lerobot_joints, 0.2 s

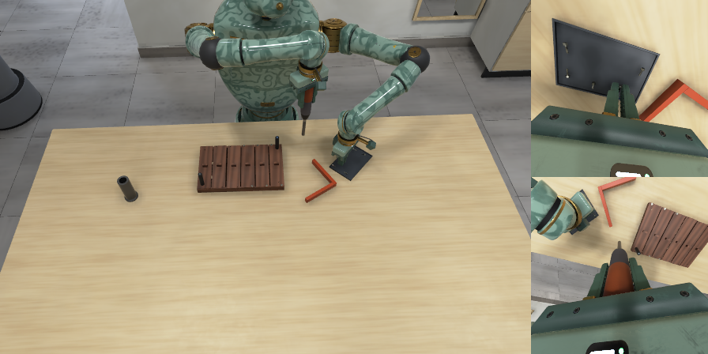R joints 133 -10 -84 71 -108 123 12, 438 120 295, 0 0 -100, 50 -87 1, 34. L joints 122 54 -125 116 -113 79 88, 474 268 22, 0 0 -100, 78 -63 0, 6. Torso joints 189. Base. Camera 1361 -21 1190, -58 0 -82, 2 100 -1
{"right_j1.pos": 132.8, "right_j2.pos": -10.1, "right_j3.pos": -84.1, "right_j4.pos": 71.1, "right_j5.pos": -107.7, "right_j6.pos": 123.3, "right_j7.pos": 11.8, "right_grip.pos": 31, "left_j1.pos": 122.0, "left_j2.pos": 54.1, "left_j3.pos": -125.0, "left_j4.pos": 116.5, "left_j5.pos": -113.3, "left_j6.pos": 78.6, "left_j7.pos": 88.3, "left_grip.pos": 5, "t1.pos": 188.8, "forward.pos": 0.0, "left.pos": 0.0, "turn_left.pos": 0.0}

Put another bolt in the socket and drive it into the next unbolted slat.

{"right_j1.pos": 134.1, "right_j2.pos": -10.1, "right_j3.pos": -83.6, "right_j4.pos": 71.0, "right_j5.pos": -107.5, "right_j6.pos": 124.1, "right_j7.pos": 11.6, "right_grip.pos": 0, "left_j1.pos": 122.6, "left_j2.pos": 54.8, "left_j3.pos": -124.9, "left_j4.pos": 116.8, "left_j5.pos": -113.6, "left_j6.pos": 79.1, "left_j7.pos": 87.9, "left_grip.pos": 0, "t1.pos": 183.4, "forward.pos": -0.1, "left.pos": 0.0, "turn_left.pos": 0.0}
